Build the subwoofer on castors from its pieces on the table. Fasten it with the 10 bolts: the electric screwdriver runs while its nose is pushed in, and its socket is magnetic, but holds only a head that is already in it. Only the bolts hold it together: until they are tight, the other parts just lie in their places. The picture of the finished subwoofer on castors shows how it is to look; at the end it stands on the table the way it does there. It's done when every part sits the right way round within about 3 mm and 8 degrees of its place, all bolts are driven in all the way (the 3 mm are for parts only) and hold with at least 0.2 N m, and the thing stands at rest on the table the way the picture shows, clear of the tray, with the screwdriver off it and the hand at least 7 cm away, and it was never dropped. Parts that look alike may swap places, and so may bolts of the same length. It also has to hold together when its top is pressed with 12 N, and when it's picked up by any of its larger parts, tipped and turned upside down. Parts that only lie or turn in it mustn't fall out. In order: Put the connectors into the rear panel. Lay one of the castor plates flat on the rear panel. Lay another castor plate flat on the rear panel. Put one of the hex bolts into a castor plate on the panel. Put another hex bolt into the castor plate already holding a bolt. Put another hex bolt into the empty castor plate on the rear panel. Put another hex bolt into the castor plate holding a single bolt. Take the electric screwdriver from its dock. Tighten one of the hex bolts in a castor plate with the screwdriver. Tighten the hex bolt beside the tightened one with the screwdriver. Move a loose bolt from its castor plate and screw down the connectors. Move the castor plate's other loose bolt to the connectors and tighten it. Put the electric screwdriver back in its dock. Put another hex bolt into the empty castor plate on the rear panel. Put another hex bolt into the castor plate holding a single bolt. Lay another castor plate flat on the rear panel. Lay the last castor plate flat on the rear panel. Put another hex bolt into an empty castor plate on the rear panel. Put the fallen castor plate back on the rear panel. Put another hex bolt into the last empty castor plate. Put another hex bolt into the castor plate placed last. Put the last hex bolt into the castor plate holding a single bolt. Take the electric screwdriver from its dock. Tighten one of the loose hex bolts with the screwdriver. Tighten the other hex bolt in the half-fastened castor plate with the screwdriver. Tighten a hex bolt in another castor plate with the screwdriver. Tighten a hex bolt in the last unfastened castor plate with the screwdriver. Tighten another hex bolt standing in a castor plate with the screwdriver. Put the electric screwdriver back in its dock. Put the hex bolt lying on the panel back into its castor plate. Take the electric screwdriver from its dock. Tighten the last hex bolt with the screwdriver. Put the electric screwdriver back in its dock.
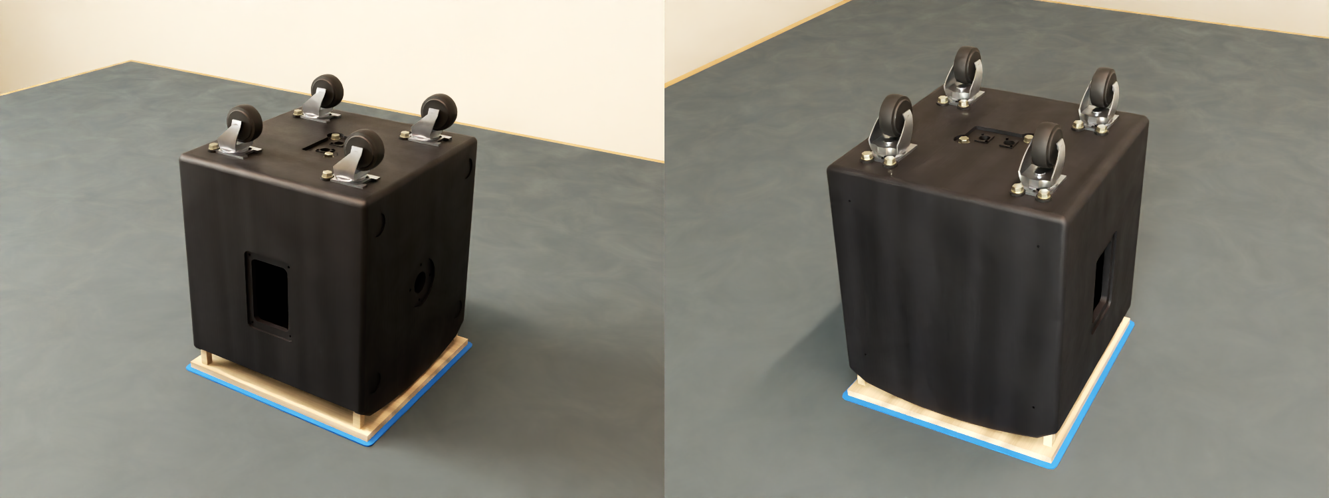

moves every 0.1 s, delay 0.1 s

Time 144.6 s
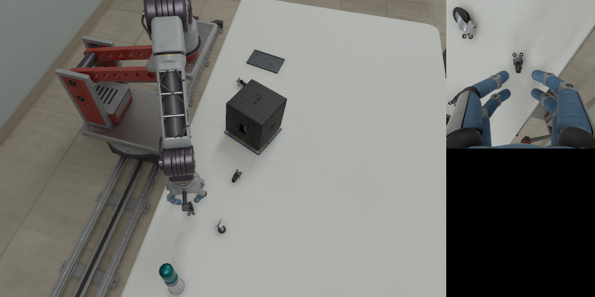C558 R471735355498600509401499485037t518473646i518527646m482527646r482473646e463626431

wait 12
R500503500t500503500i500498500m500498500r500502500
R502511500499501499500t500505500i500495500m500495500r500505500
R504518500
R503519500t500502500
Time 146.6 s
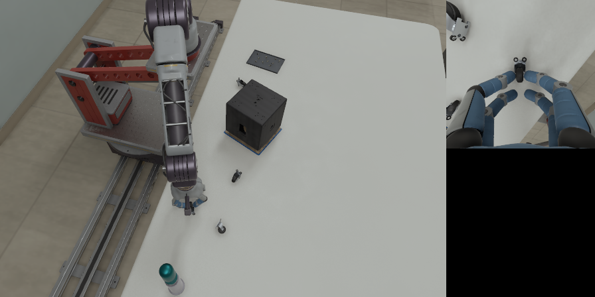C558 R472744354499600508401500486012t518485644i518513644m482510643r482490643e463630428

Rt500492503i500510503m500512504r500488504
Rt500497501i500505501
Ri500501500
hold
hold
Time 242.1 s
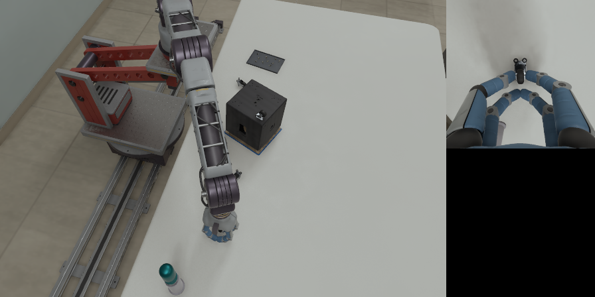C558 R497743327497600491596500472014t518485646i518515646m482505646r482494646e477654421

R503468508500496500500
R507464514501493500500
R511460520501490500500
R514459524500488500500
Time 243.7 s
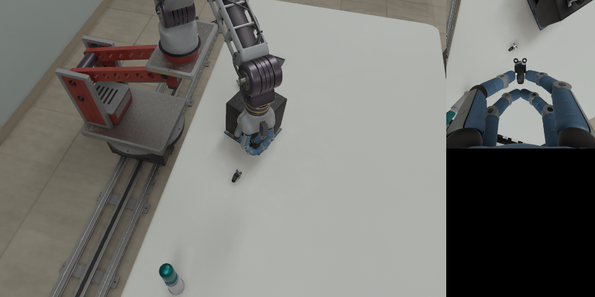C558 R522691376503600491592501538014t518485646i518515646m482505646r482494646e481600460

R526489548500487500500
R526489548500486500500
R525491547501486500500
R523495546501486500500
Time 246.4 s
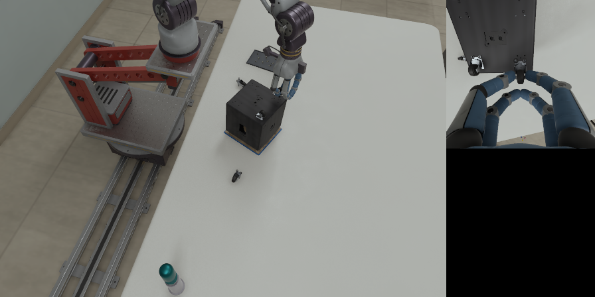C558 R548694427506600494562501578014t518485646i518515646m482505646r482494646e485586488

R500507501
R500511501500500501500
R500511501
R501510501
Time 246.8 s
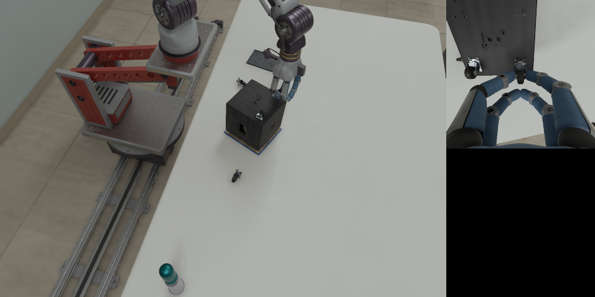C558 R548698427506600494562501578014t518485646i518515646m482505646r482494646e486587488

R500507500
R500505500
hold
hold
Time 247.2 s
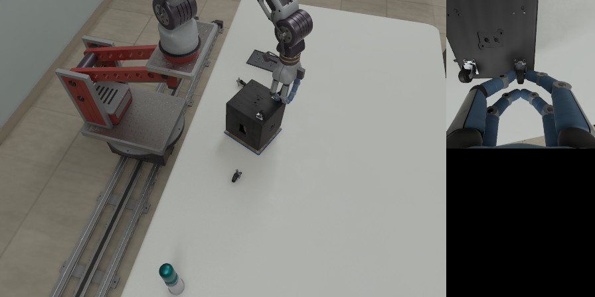C558 R549700427506600494562501578014t518485646i518515646m482505646r482494646e487588487

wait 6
R500500500501500500500
R500500500501500499500
hold
R500501500
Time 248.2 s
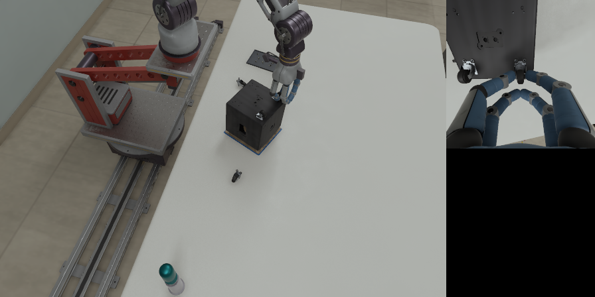C558 R549700427506600495562500578014t518485646i518515646m482505646r482494646e487588486

R500502500
R500502500
R500502500
R500503500
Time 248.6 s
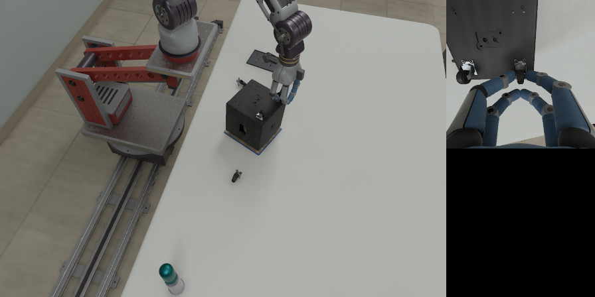C558 R549701427507600495562500578014t518485646i518515646m482505646r482494646e487588486

hold
R500502500
R500503500
hold
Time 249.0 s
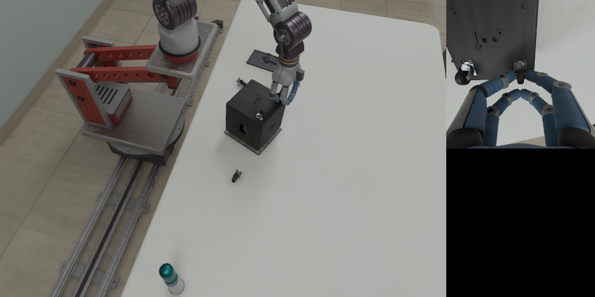C558 R549702427506600495562500578014t518485646i518515646m482505646r482494646e488588486

R500500500
hold
hold
hold
hold
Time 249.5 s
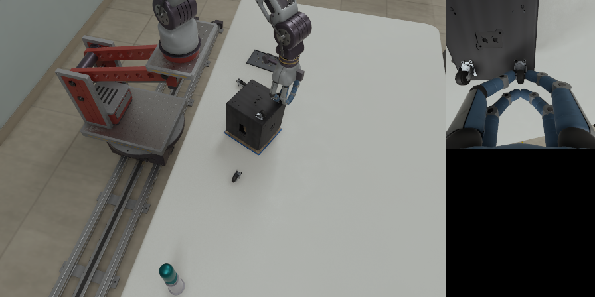C558 R549702427506600495562500578014t518485646i518515646m482505646r482493646e488588486

hold
Rt500505498i500491497m500492496r500508496
Rt500502499i500497499m500497499r500502499
Rt500499500i500501500m500501500r500499500
hold
Rt500499500i500501500m500501500r500499500
Rt500499500i500501500m500501500
Rt500497500i500503500m500503500r500497500
Rt500493500i500508500m500509500r500491500
Rt500493500m500513500r500488500
Rt500496500i500504500m500512500r500489500
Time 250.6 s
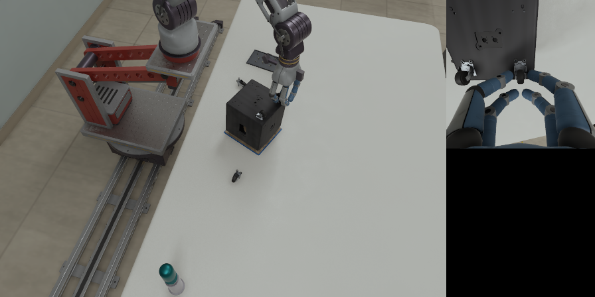C558 R549702427506600495562500578026t518479646i518521646m482511646r482487646e488588486

Rt500500501
Rt500502500i500498500
Rm500502500
hold
hold
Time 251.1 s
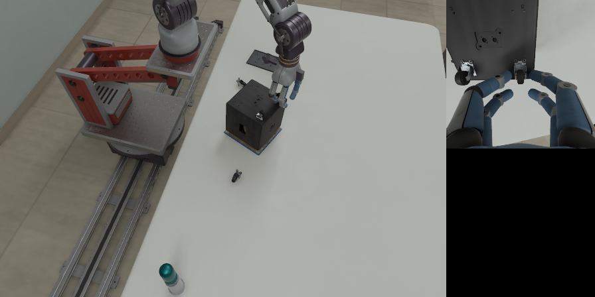C558 R549702427507600495562500578028t518478646i518522646m482522646r482478646e488588486

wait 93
R500498500
R500496500
R501492500
R501487499
R501483499
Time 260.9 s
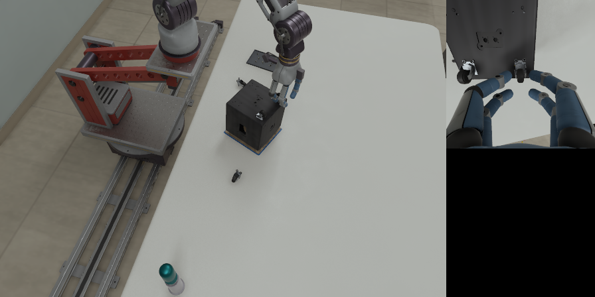C558 R549700427506600495562500578028t518478646i518522646m482522646r482478646e487588486

R501481500
R500482500
R500486500
R500492500
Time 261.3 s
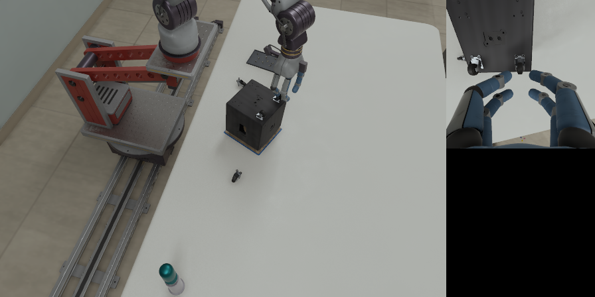C558 R549693427507600495562500578028t518478646i518522646m482522646r482478646e485586489

R500497501
hold
R500500500
hold
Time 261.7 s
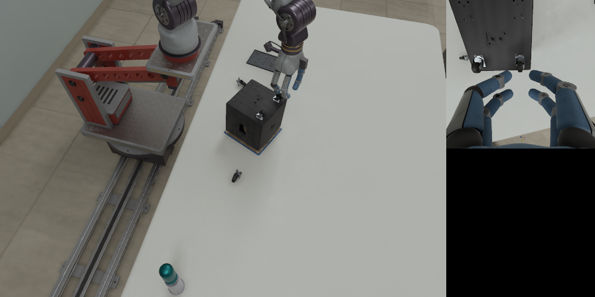C558 R549690427506600495562500578028t518478646i518522646m482522646r482478646e484586489

hold
B500503500
B500509500
B500518500
B500528500
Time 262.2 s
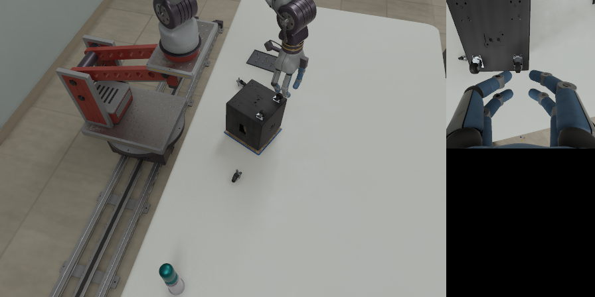C558 R549691429506600495562500578028t518478646i518522646m482522646r482478646e485586491

B499536499
B499544499
B499550499
B499557500
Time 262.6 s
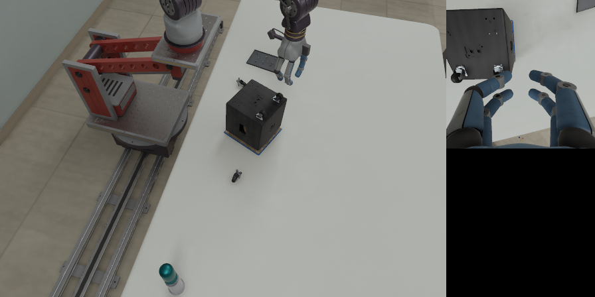C558 R553691444506600495562500578028t518478646i518522646m482522646r482478646e488586504

B498562500
B498567499
B499570499
B499572499
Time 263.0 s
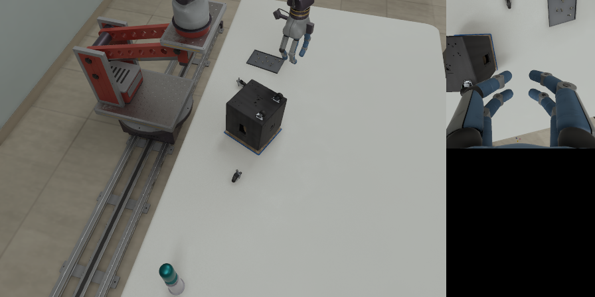C558 R560690470506600495563500578028t518478646i518522646m482522646r482478646e494586529

B498572499
B498572499
B498572499
B498570499
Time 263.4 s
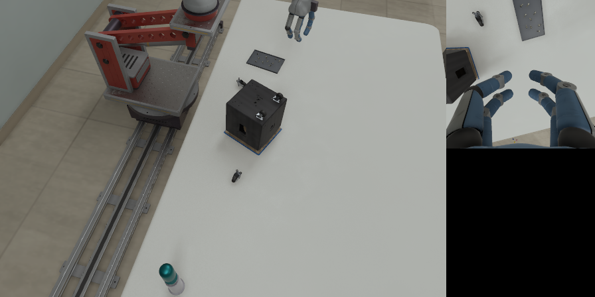C558 R567691499506600495563500578028t518478646i518522646m482522646r482478646e502586557

B498566499
B498561500
B498556500
B499551499
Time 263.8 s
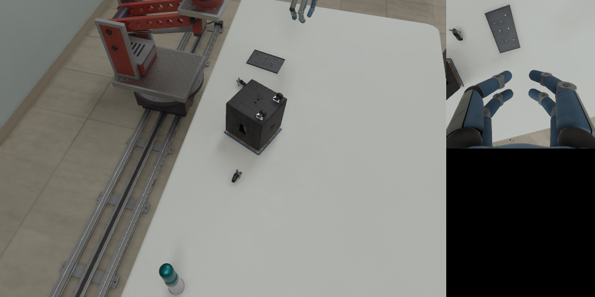C558 R573691525506600495563500578028t518478646i518522646m482522646r482478646e509586584

B499544499
B499535500
B499527500
B499518500
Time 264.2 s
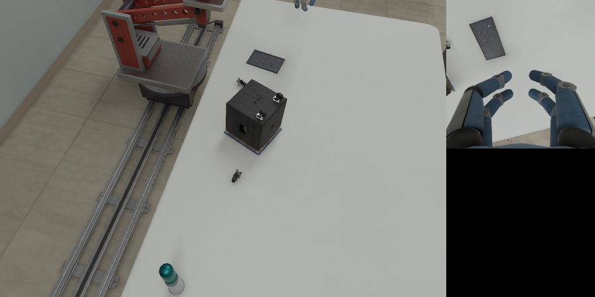C558 R578691541506600495563500578028t518478646i518522646m482522646r482478646e513586603

B500510500
hold
hold
hold
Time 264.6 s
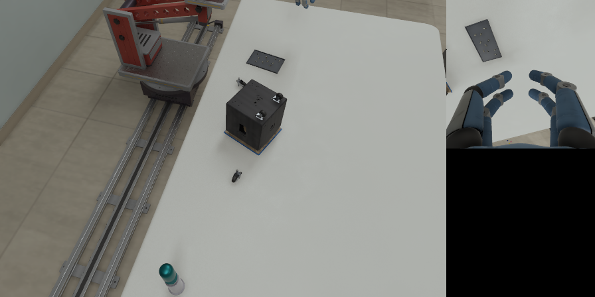C558 R579691545506600495563500578028t518478646i518522646m482522646r482478646e515586608

hold
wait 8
R499501500t500496500i500504500m500504500r500496500
R498502499t500492500i500507500m500508500r500493500
R495506496t500490500i500510500m500510500r500490500
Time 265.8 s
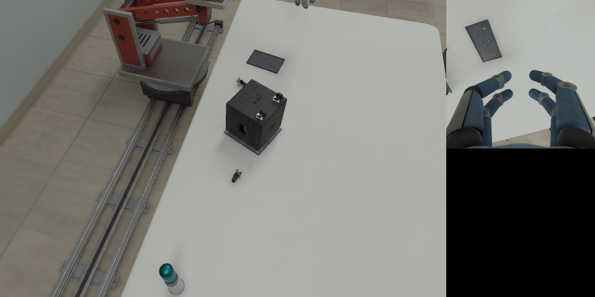C558 R578691545506600495563500578031t518476646i518524646m482523646r482477646e515586607

R492511493500501501500t500489500i500511500m500511500r500488500
R489516491501501501500t500489500i500512500m500512500r500488500
R487519489501501501500t500489500i500512500m500512500r500488500
R485522487501502501500t500489500i500512500m500512500r500488500
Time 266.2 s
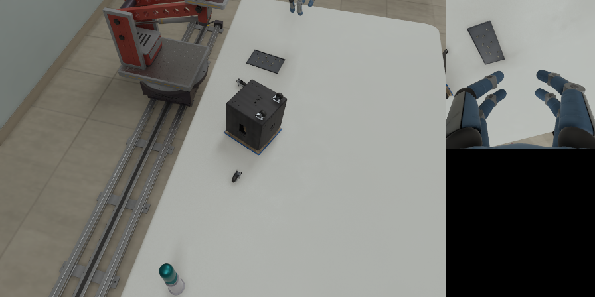C558 R575696542505600496564500577058t518463646i518536646m482536646r482464646e515587605

R484523487t500489500i500512500m500512500r500488500
R483523486500502501500t500488500i500512500m500512500r500488500
R483525486500502501500t500488500i500512500m500512500r500488500
R482527486501502501500t500488500i500512500m500512500r500488500
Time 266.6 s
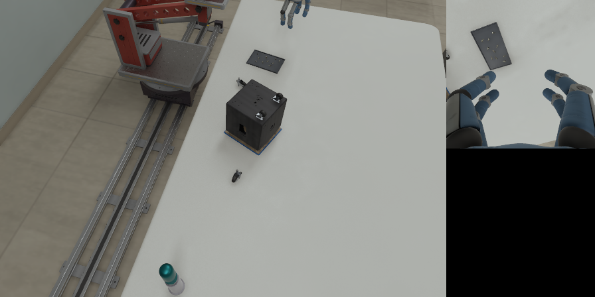C558 R568705536504600496566500575086t518449647i518550647m482550647r482449646e516589599

R479529486501502501500t500488500i500512500m500512500r500488500
R479529485500502501500t500490500i500512500m500512500r500488500
R481527485500502501500t500489500i500512500m500512500r500488500
R483524486501502501500t500491500i500511500m500511500r500489500
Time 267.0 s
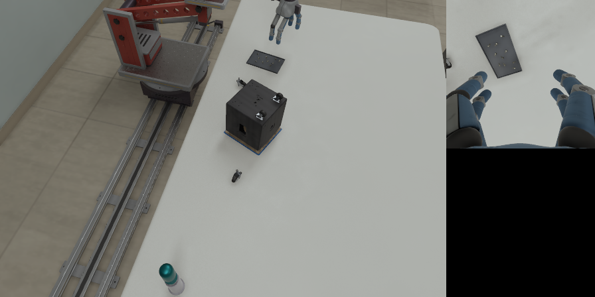C558 R560717530503600498568500574115t518434647i518565647m482565647r482435647e517593591

R484524486
R485524486500501501500t500497500
R486522487500502501500
R487520488501502501500
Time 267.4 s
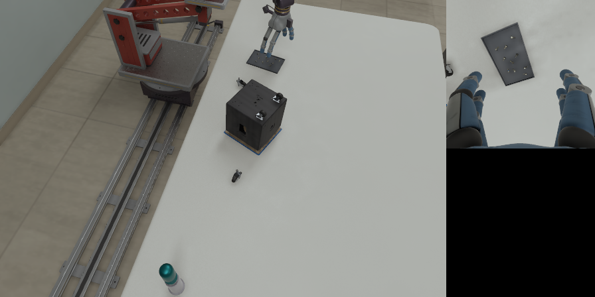C558 R553728524501600499569500572126t518426647i518575647m482575647r482425646e517598583

R488518489
R491515492500501501500
R493510495
hold
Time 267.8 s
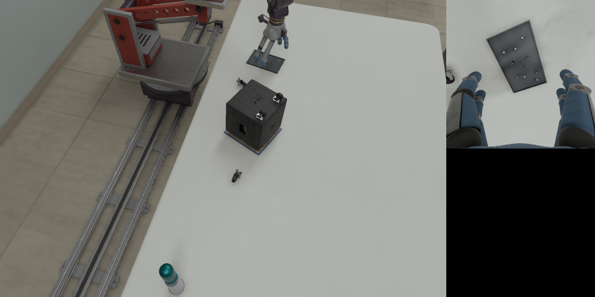C558 R549734520500600500571500571126t518426647i518574647m482574647r482425647e517603577

R499501499
hold
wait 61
B500495500
B500483500
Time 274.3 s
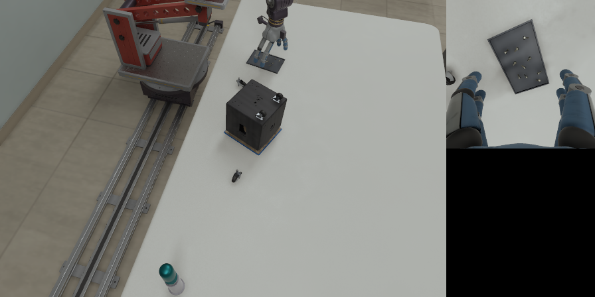C558 R548735519500600499571500571126t518426647i518574647m482574647r482425647e517603576

B501468500
B501454500
B501445500
B502442500
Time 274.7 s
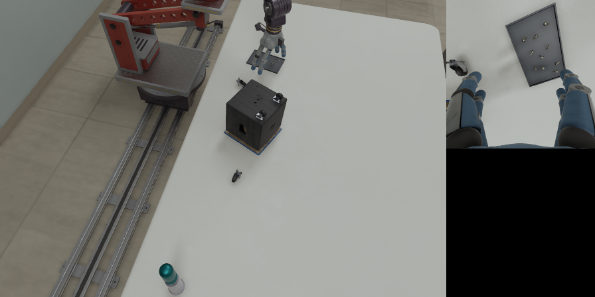C558 R544735506500600499571500571126t518426647i518574647m482574647r482425647e514603565

B502445500
B501455500
B501469500
R500500501 B501485500
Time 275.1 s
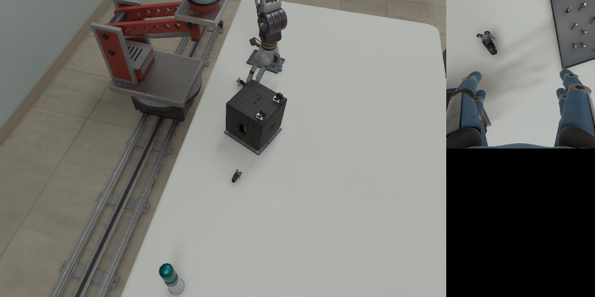C558 R539735485500600500571500570126t518426647i518574647m482574647r482425647e508603543

hold
hold
hold
hold
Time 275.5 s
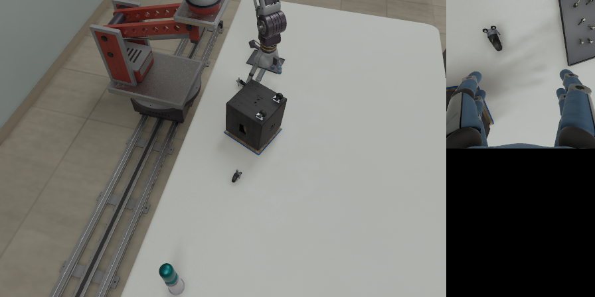C558 R539735483500600500571500571126t518426647i518574647m482574647r482425647e508603540

hold
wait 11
R500500501t500503500i500497500m500497500r500503500
R500500503500501500500t500506500i500494500m500494500r500506500
R500501506501503500500t500509500i500491500m500491500r500509500
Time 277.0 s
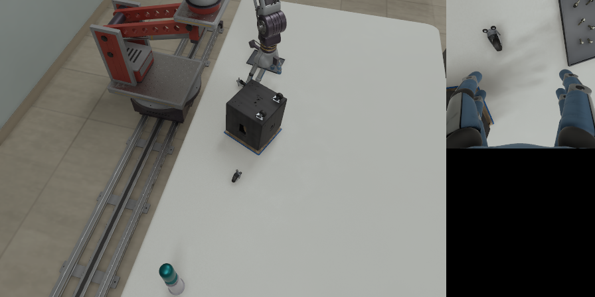C558 R539735483500600499571500570126t518428647i518573647m482573647r482427647e508603540

R500502511502506501500t500510500i500490500m500490500r500510500
R501503516502508501500t500509500i500489500m500489500r500511500
R501502519502509501500t500507500i500490500m500489500r500511500
R499502522503511501500t500506500i500490500m500490500r500511500
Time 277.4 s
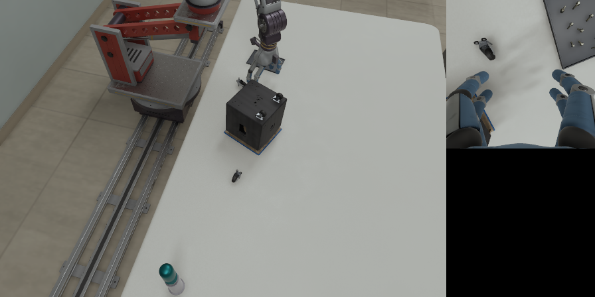C558 R539736488499600502577499564104t518440647i518560647m482560647r482440647e508602541

R499503526504513501500t500505500i500490500m500489500r500511500
R499504531504515501500t500506500i500490500m500489500r500511500
R499504534504516501500t500507499i500490497m500489496r500511495
R498504535505516501500t500508500i500489493m500489492r500511491
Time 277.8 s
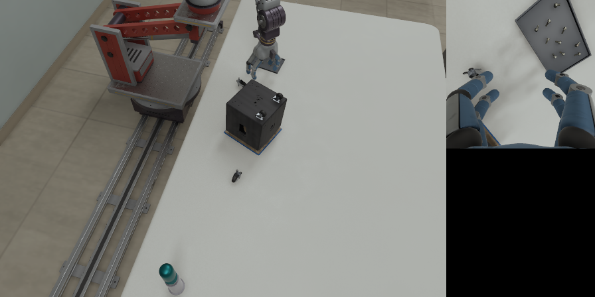C558 R538737500499600507588498547086t518447647i518548647m482547647r482453647e509600544

R500505534505516502500t500508500i500489489m500490488r500511487
R501505532505516502500t500509496i500490486m500490487r500510488
R501502530504515501500t500509492i500490490m500490491r500510492
R500501528504514501500t500509489i500490494m500490495r500510496
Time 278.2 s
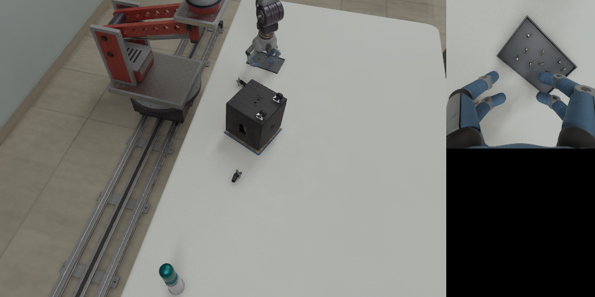C558 R538739514499599514597498525060t518458645i518533634m482533634r482468633e510598548

R500502529504514501500t500509487i500490498m500490498r500510498
R500505528504514501500t500509491i500490499m500490499r500510499
R500505526504513501500t500508495i500489500m500489500r500511500
R500506522504512501500t500507499i500489500m500489500r500511500
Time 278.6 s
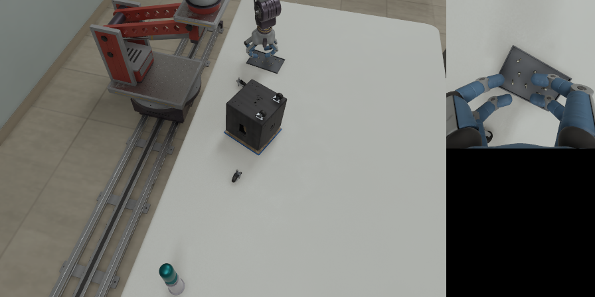C558 R538741526501598518600498505036t518470631i518522630m482521630r482479630e510596551

R499507518503509501500t500506500i500495500m500495500r500505500
R499508513502506501500t500506500i500495500m500495500r500504500
R499508508501504500500t500507500i500497500r500502500
R500507503t500509500i500497500
